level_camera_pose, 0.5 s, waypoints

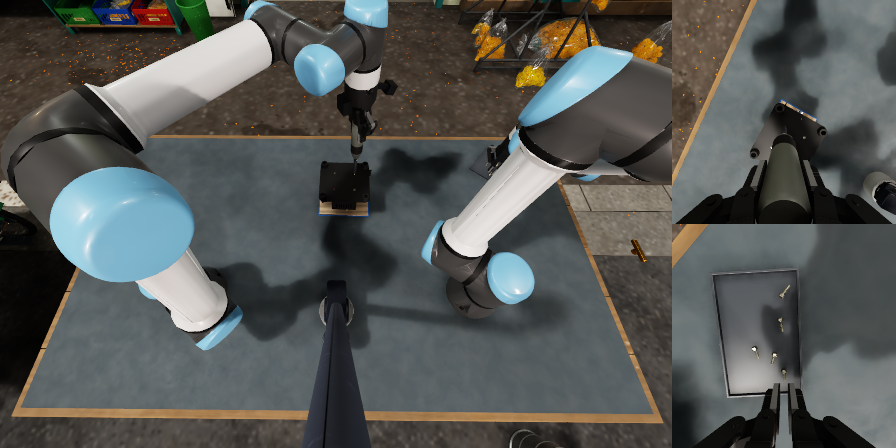R 587 793 600, -1 100 -1, 71 0 -70, 8. L 59 532 530, 2 100 1, 46 0 -89, 36. Camera 842, 0 90 43, 100 0 0
R647698400499600499571500430008 L515633383502600501546500411036

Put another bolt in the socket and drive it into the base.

R647698400500600499571500430009 L515634383502600501546500411027
